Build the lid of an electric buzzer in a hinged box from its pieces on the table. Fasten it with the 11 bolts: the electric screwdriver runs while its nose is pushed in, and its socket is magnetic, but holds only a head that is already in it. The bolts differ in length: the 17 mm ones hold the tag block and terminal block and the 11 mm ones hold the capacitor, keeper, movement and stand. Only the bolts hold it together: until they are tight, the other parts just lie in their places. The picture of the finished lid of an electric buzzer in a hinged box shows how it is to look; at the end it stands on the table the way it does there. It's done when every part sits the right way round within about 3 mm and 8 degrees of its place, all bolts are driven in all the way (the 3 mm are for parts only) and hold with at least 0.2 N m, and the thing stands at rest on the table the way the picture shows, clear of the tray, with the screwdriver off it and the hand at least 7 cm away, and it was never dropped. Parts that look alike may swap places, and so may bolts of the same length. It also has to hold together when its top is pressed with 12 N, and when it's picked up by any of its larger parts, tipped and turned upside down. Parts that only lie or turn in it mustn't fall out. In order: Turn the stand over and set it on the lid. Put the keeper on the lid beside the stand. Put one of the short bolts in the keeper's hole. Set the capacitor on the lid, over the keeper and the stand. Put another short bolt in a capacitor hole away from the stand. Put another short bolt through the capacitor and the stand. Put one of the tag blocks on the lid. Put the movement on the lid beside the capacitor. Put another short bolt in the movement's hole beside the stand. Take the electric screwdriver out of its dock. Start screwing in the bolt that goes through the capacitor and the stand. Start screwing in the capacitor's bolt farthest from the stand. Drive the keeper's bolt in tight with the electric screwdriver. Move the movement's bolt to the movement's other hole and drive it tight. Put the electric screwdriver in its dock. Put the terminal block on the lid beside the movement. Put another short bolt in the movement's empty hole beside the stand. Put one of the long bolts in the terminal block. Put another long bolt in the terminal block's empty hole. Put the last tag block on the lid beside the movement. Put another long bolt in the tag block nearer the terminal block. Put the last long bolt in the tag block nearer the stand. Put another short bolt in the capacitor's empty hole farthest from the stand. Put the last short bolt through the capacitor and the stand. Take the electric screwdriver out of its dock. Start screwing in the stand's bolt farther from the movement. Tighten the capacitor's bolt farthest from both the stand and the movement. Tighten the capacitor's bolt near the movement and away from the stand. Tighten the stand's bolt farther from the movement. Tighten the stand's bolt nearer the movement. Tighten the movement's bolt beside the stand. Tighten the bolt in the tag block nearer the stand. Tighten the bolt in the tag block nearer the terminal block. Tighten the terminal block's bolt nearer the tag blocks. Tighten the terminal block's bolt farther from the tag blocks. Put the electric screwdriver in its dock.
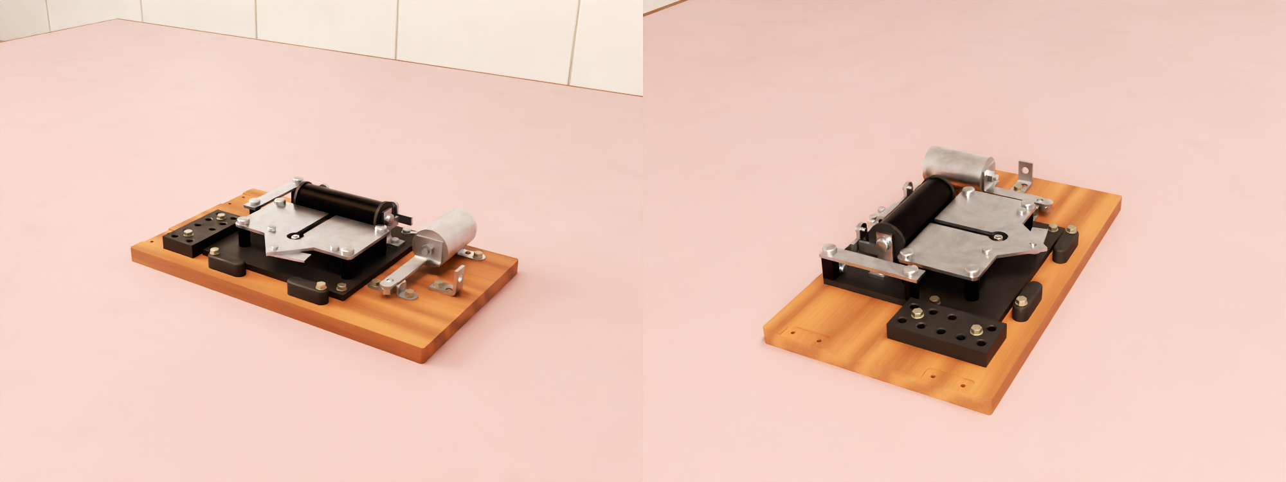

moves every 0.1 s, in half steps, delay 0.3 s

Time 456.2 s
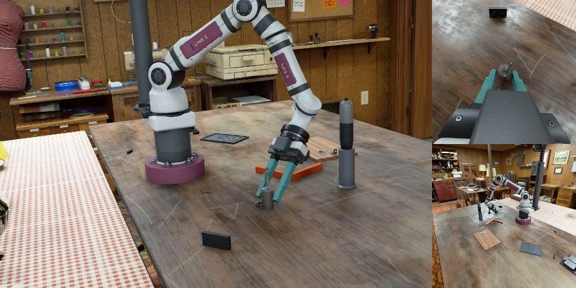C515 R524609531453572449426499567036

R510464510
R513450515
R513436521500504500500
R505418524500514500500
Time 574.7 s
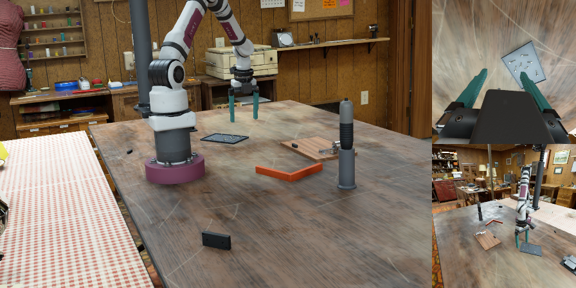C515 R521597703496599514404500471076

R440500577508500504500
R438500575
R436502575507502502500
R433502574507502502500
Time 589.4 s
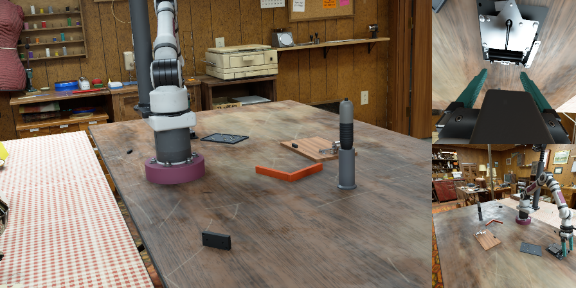C515 R457603738491595529404499473076

R500496497492470496500
R501498494490466497500
R501498494490464497500
R499498496490464497500
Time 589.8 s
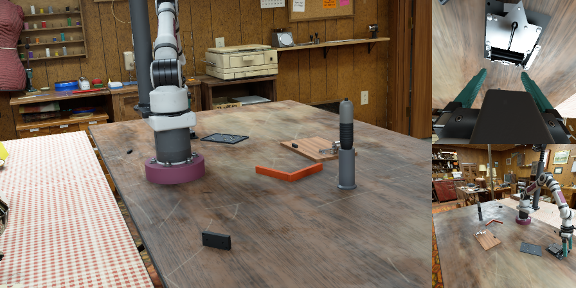C515 R457602738489596524409499459080

R499496496490464497500
R502496496490462497500
R502496496489462495500
R501498494489464495500
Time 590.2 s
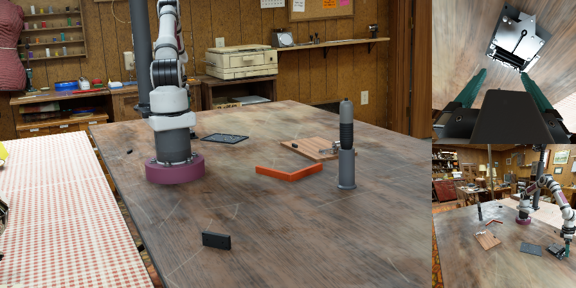C515 R457602737486598514423498436080

R501498494492464496500
R502500496492464496500
R502498496490464497500
R502498496490464497500
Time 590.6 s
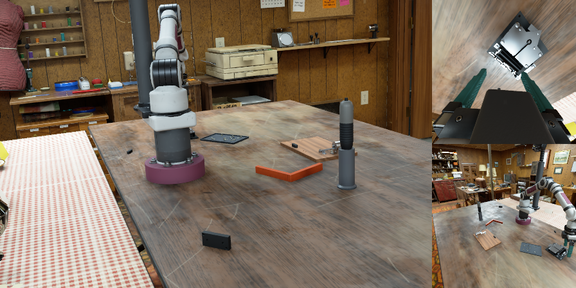C515 R457601736487599502443494418080

R501500494489464495500
R499500496489464495500
R501498494490464497500
R502498496490464497500
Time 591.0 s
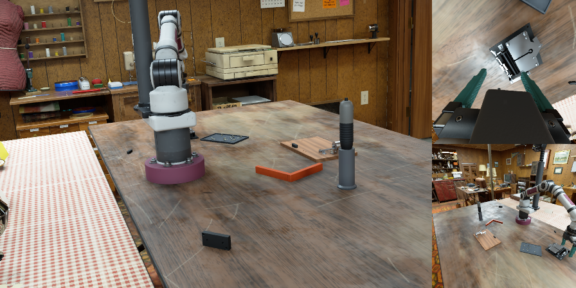C515 R457601735490599492468489406080

R502498496489464495500
R501500494489466495500
R501500494492466496500
R502500496493468498500
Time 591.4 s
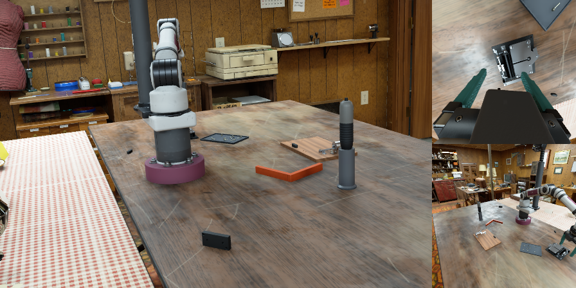C515 R457601734496598483494482402080

R502500496493474498500
R500502497493480498500
R499502498496488498500
R499502498499492498500
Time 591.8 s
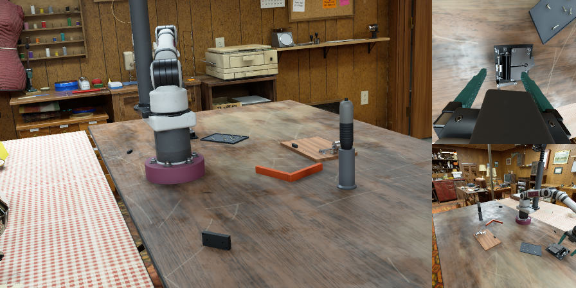C515 R457600733504597477518476404080

hold
hold
hold
hold
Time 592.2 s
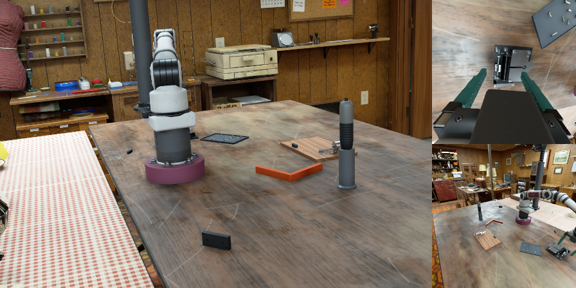C515 R457601732508596475526474407080

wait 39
R500500500500500500472
R500504500
R502508499
R502516499
R499522498
R499524496
R499524496
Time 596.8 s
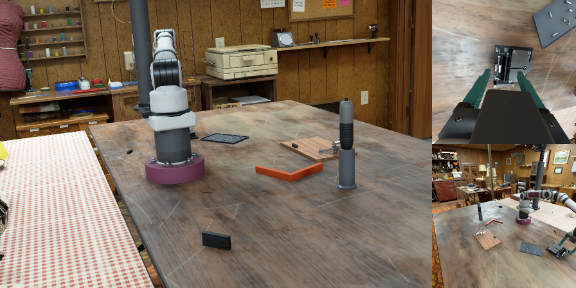C515 R457601732508596475526474407061

R500520497
R500516500
R502512499
hold
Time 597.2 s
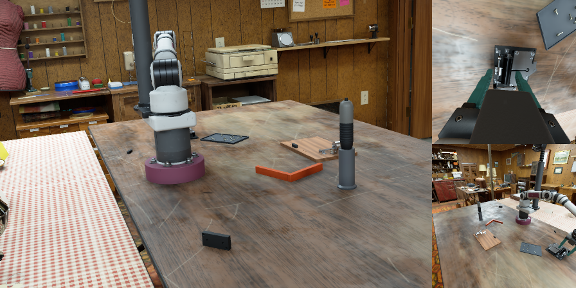C515 R457607731508596475526474407052

hold
R500500500
R500500500500500500482
R500500500
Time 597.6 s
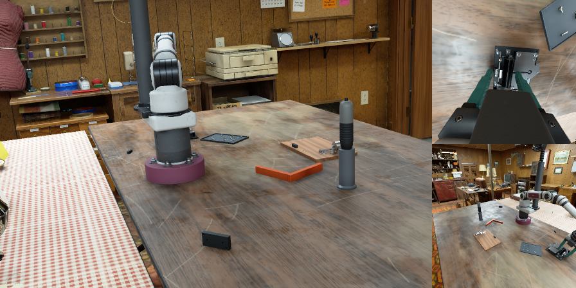C515 R457609731508596475526474407052

hold
hold
hold
hold
R500500500500500500490
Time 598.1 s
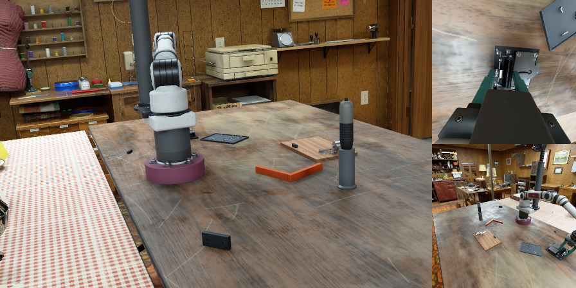C515 R457609731507597475526474407041

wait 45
R500496500
R502490499
R512480493497504500500
R528474484497508500500
R545472474500512500500
R560476466500516500500
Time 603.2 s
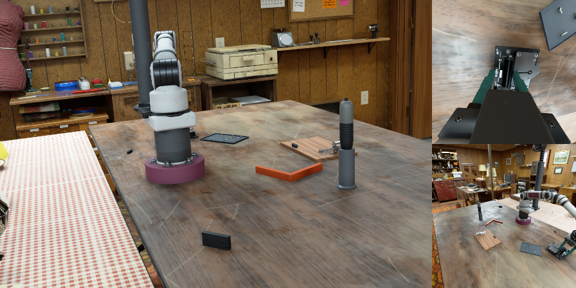C515 R458608731507597475526474407041

R564480463497518500500
R562482459496520498500
R562484459497522500500
R565484460497522500500
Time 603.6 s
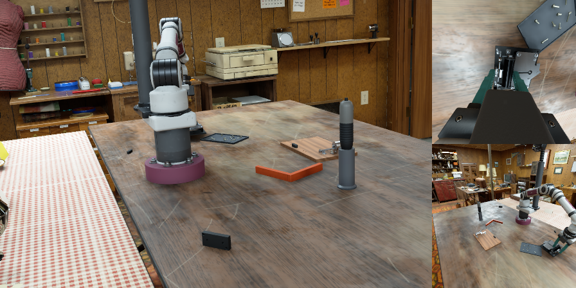C515 R468604725504597475516475405041

R568486457497520500500
R568488457499520498500
R567490456499522498500
R565490457497524500500
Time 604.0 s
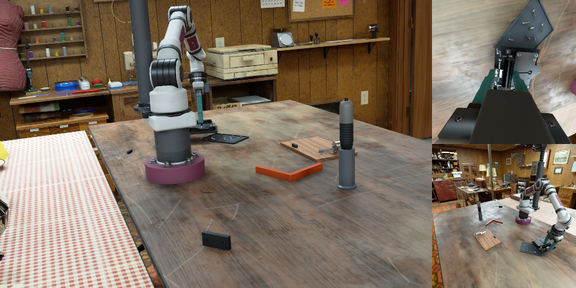C515 R481601718501597474503474403041

R561490458497524500500
R559490459497524500500
R562492459497524500500
R563494461497524500500
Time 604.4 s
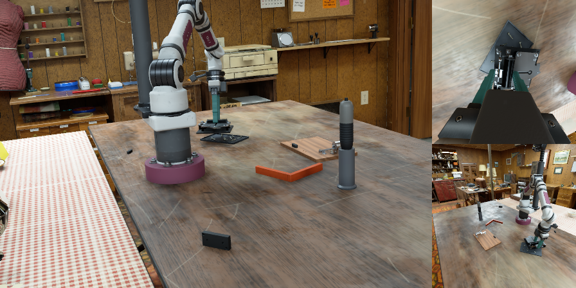C515 R497599708496597475485475405041

R566496461499526498500
R565498460499526498500
R564496463497524500500
R563494464497524500500
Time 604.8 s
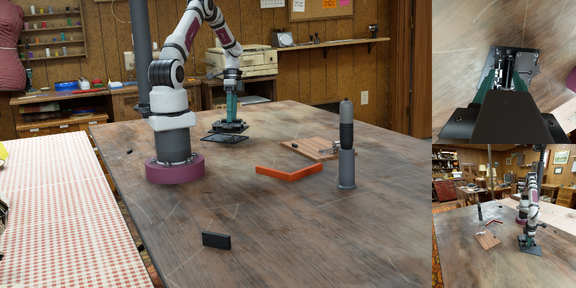C515 R510598699491597476467474409041

R565494460499526498500
R562494457500526500500
R564496458498524501500
R565498460497524500500
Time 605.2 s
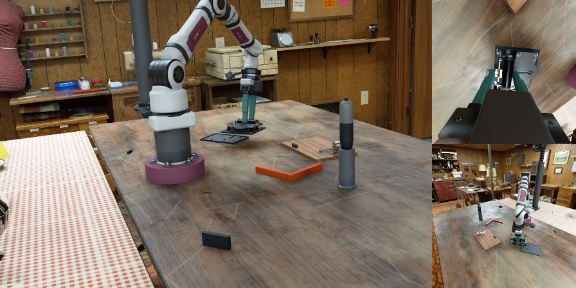C515 R525598691487597478450474417041

R566500461499524498500
R566500464499522498500
R563500464499522498500
R562502462499522498500
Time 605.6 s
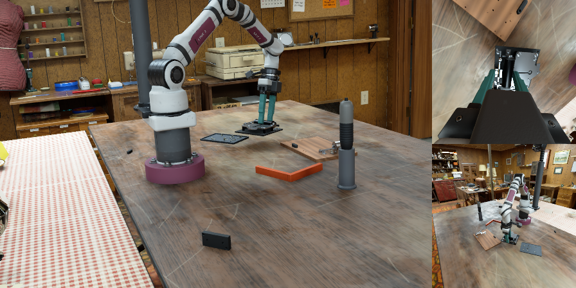C515 R539598682483597481436474428041

R560504461500522500500
R562502459500522500500
R563500461499520498500
R563500461497520500500
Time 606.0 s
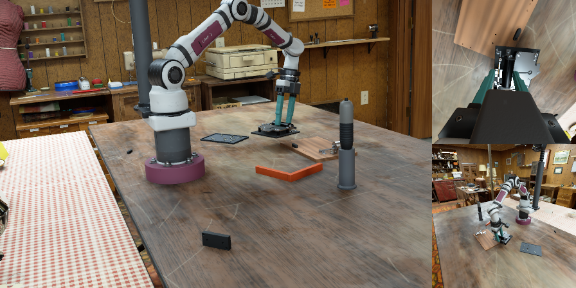C515 R553598673480597484424474440041

R565504460498520501500
R564506458500518500500
R559506459500516497500
R554506463499516498500
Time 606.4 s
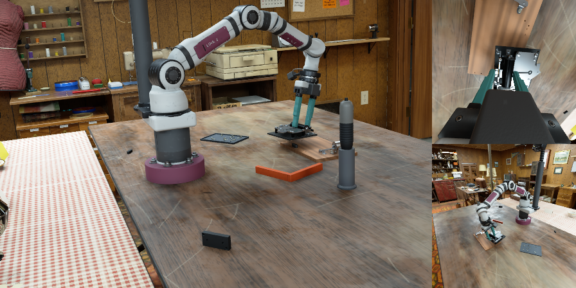C515 R566599665477596487416474453041

R545508470499514498500
R533510478500510500500
R522508486
R511506495500502500500
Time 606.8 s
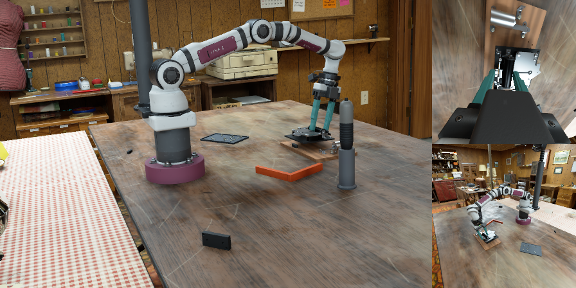C515 R579601656476597490410474464041

R504504499
hold
R499498498
hold
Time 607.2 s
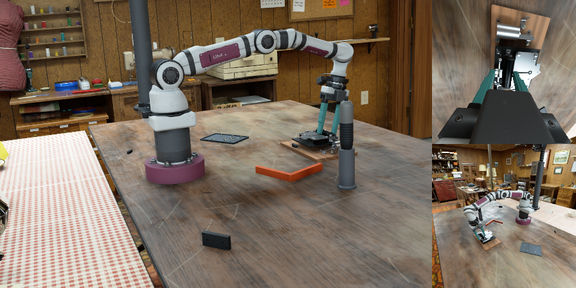C515 R583603653476597491409475468041

hold
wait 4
R498496501498500501500
hold
hold
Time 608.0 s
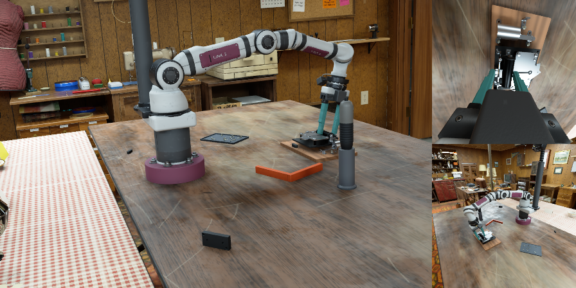C515 R583603653476597491409475468041

R499498498
hold
hold
hold
hold
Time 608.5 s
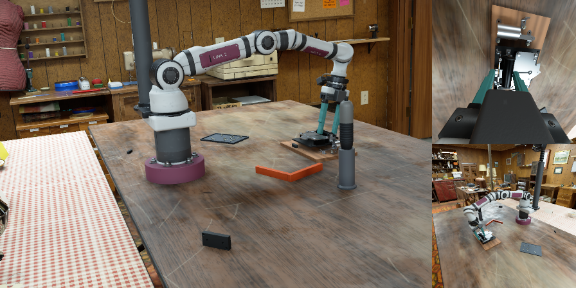C515 R583603653476597491409474468041

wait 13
R500498500
R499502498500500500500
R499506498503500498500
R500506497
R500504497
R500506497500500500500
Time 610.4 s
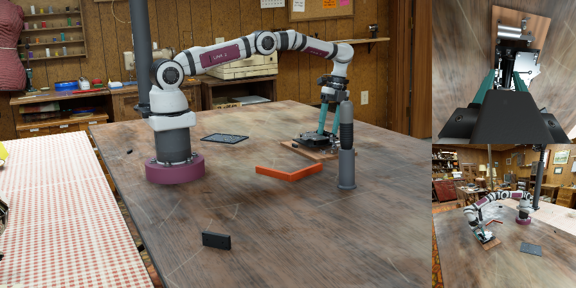C515 R583604653476597491409475468041

R500504497
R500502497
R500500500498500501500
hold
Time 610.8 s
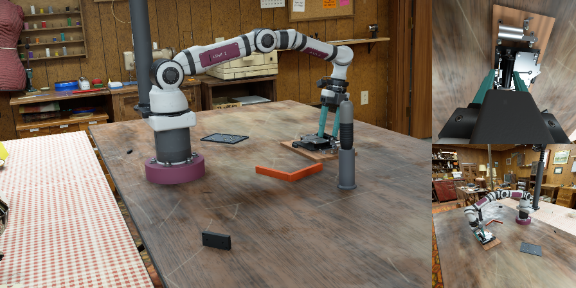C515 R584606653478597492408477467041

hold
hold
hold
hold
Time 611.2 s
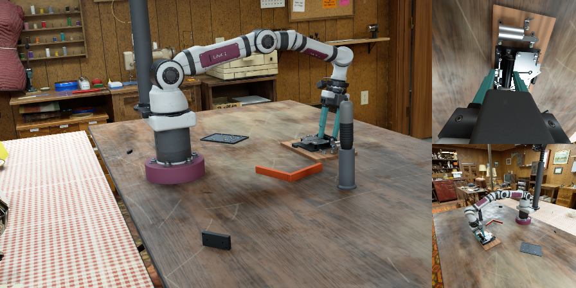C515 R584606653478597492408476468041

hold
R499502498502500499514
R499502498502500499506
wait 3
R500500500
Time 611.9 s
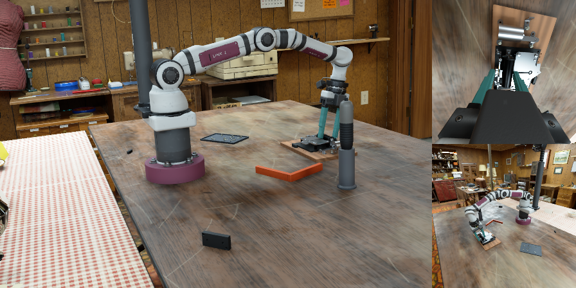C515 R584606653479597492408477468041

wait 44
R500498500
R500494500
R500488500
R503478500
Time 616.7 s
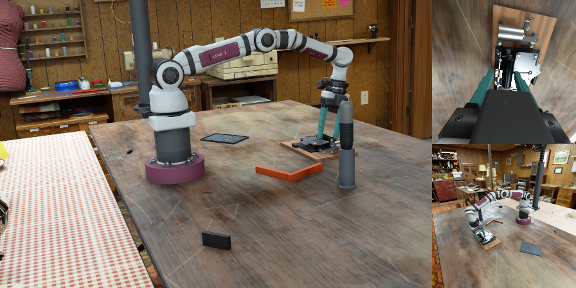C515 R584606652478597492408477468047

R501468504498498501500
R493460510494490502500
R485462516490480503475
R475474521486472505500
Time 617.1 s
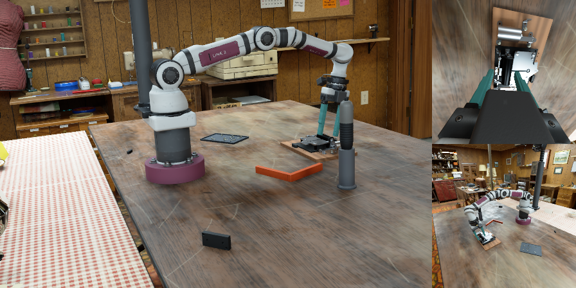C515 R584604653478597492408477468047

R470488520485468506500
R468494521483466507500
R468496521483468507500
R467496519485468506500
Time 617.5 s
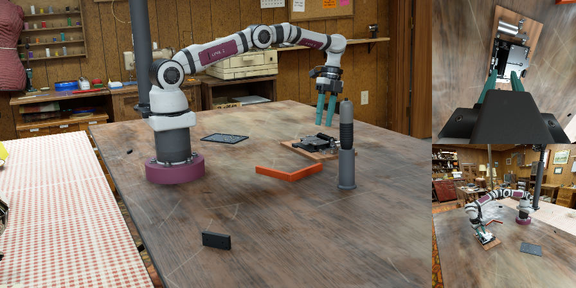C515 R580596656478596481415472455023

R467496519485466506500
R470496520483466507500
R471496519483466507500
R473498517485468506500
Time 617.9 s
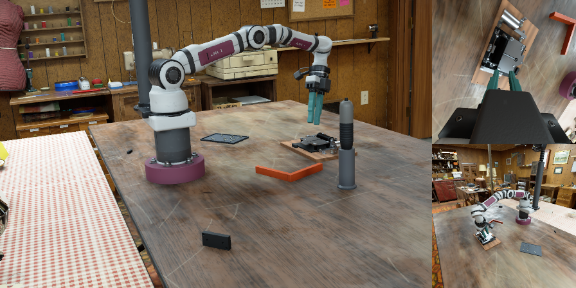C515 R573595661481592465430462439022

R472498516485468506500
R472500516486466508500
R470502517484466509500
R469504515483468507500
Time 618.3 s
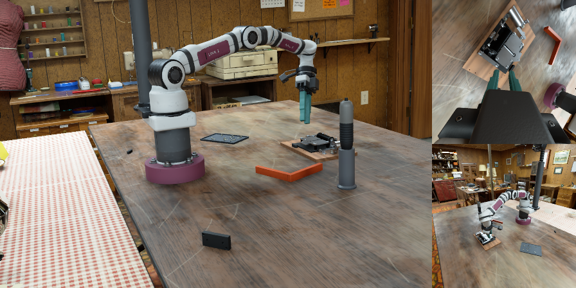C515 R567595665488586450449451429022

R471502514483468507500
R473500515486468508500
R472500516486468508500
R473500515484466509500
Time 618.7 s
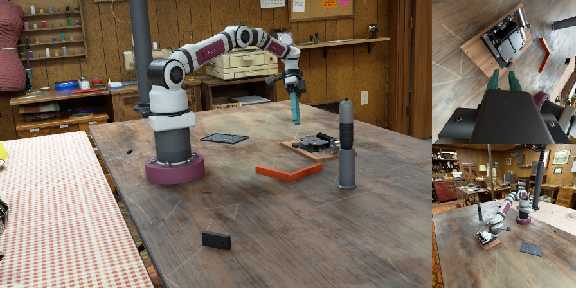C515 R560595669498578438470440426022

R475500513484466509500
R477500512483468507500
R475498513483468507500
R474500512484468509500
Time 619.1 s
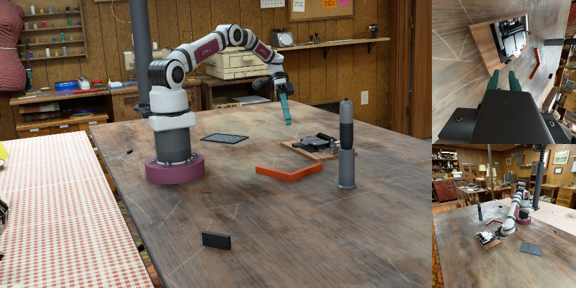C515 R554595672510571430493431428022

R474500512484468509500
R473502515483470507500
R475504516483468507500
R475504513483468507500
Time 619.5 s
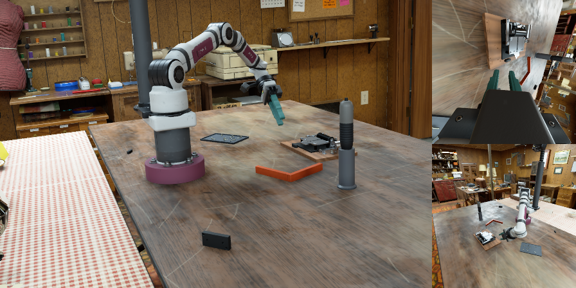C515 R549595674522564427512423437022

R477502509483470507500
R477502509484470509500
R474502509482468509500
R476504511482468509500
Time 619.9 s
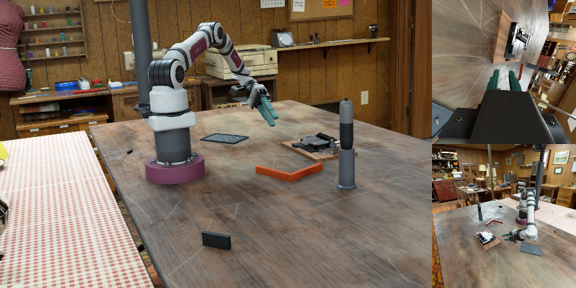C515 R543596677539555426532417454022

R477504509482468509500
R478504511483470507500
R479504513482470506500
R478504511480470507500
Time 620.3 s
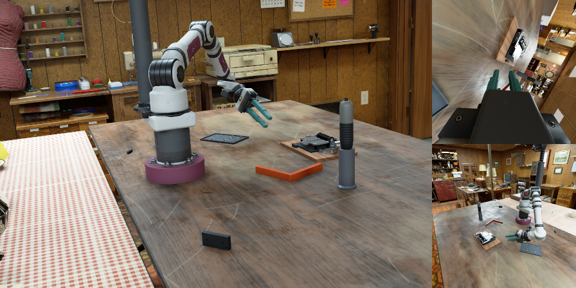C515 R538597679551549430544415473022

R477502509480468507500
R477502509482468509500
R477502509480470507500
R477502509480472507500
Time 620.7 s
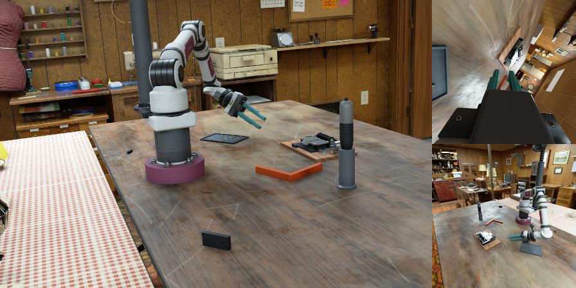C515 R533597681565543437552415496022

R477502509480470507500
R479502508479470505500
R480504510479470505500
R480504510481470504500
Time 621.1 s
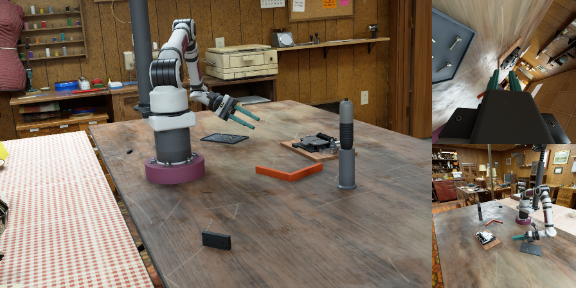C515 R528598683578537449555420524022

R479504508479470505500
R482504509479470505500
R482504509479470505500
R479502508478470504500
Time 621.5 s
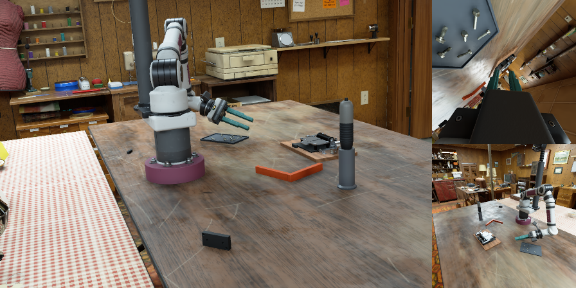C515 R523599685587533463548427549022

R480502510480470503500
R480504510480472503500
R479504508478472504500
R479504508478470504500
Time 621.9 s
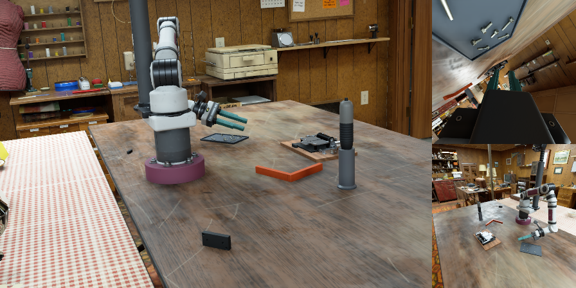C515 R519599687593531479537438570022

R482506509477470502500
R480506510478470501500
R480506510478470501500
R480506510478470501500
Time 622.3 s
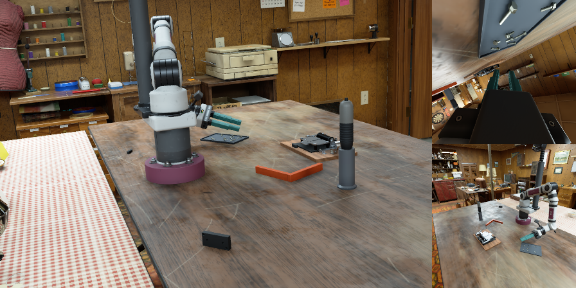C515 R515600688595531495520452585022

R480506510478470501500
R480508510478470501500
R480508510477472499500
R480508510477472499500
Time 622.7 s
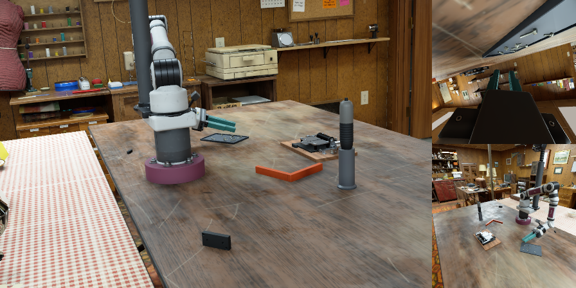C515 R510601690594532512500467594022

R482510509477470499500
R482510509480472500500
R483508507482474499500
R488508507484478499500
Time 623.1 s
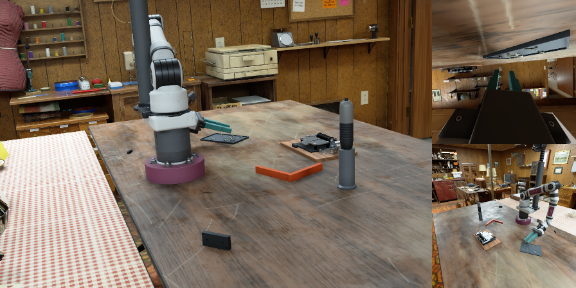C515 R506603692590535526479483596022

R492510506487484499500
R494510505492490499500
R497510502494494499500
R498506501
